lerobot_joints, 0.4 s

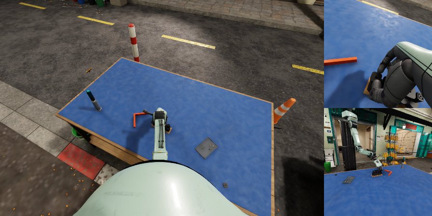R joints 4 15 73 0 -53 36, 697 -9 82, 9 35 -93, 84 -54 -12, 11, tips 22 35 129, 24 75 130, 8 54 77, -14 51 69. Torso joints 777. Base. Camera 104 -7 990, 61 -6 -79, -10 -100 0
{"j1.pos": 4.4, "j2.pos": 15.3, "j3.pos": 73.4, "j4.pos": -0.4, "j5.pos": -53.4, "j6.pos": 36.3, "grip.pos": 9, "thumb_x.pos": 22.5, "thumb_y.pos": 34.6, "thumb_z.pos": 129.1, "index_x.pos": 23.9, "index_y.pos": 75.1, "index_z.pos": 130.4, "middle_x.pos": 8.3, "middle_y.pos": 53.8, "middle_z.pos": 76.6, "ring_x.pos": -13.5, "ring_y.pos": 50.9, "ring_z.pos": 68.5, "t1.pos": 776.8, "forward.pos": 0.0, "left.pos": 0.0, "turn_left.pos": 0.0}

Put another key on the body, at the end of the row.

{"j1.pos": 5.3, "j2.pos": 15.8, "j3.pos": 72.9, "j4.pos": 2.3, "j5.pos": -54.4, "j6.pos": 34.1, "grip.pos": 0, "thumb_x.pos": 22.4, "thumb_y.pos": 37.3, "thumb_z.pos": 127.4, "index_x.pos": 24.1, "index_y.pos": 70.3, "index_z.pos": 128.5, "middle_x.pos": 8.3, "middle_y.pos": 53.2, "middle_z.pos": 76.8, "ring_x.pos": -13.5, "ring_y.pos": 50.4, "ring_z.pos": 68.5, "t1.pos": 776.8, "forward.pos": 0.0, "left.pos": 0.0, "turn_left.pos": 0.0}
